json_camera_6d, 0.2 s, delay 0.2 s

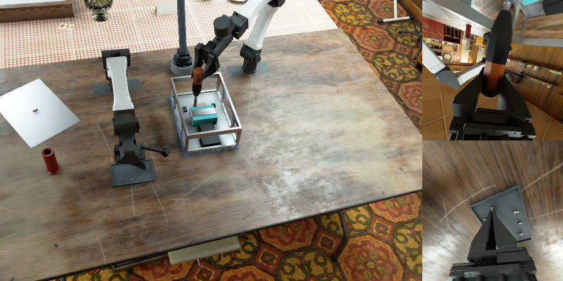R -245 96 1562, -4 62 78, 1 78 -62, 2. L -52 -235 1599, -61 75 -26, 79 53 -32, 34. Camera 2071, 9 -62 -78
{"right": {"position": [-0.245, 0.096, 1.562], "rotation": [0.999, 0.021, 0.040, 0.008, 0.785, -0.620], "gripper": 0.002}, "left": {"position": [-0.052, -0.235, 1.599], "rotation": [0.105, 0.396, 0.912, 0.787, 0.527, -0.319], "gripper": 0.034}}

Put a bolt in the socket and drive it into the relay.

{"right": {"position": [-0.245, 0.096, 1.561], "rotation": [0.999, 0.022, 0.040, 0.008, 0.785, -0.620], "gripper": 0.000}, "left": {"position": [-0.051, -0.232, 1.602], "rotation": [0.099, 0.393, 0.914, 0.787, 0.531, -0.314], "gripper": 0.024}}
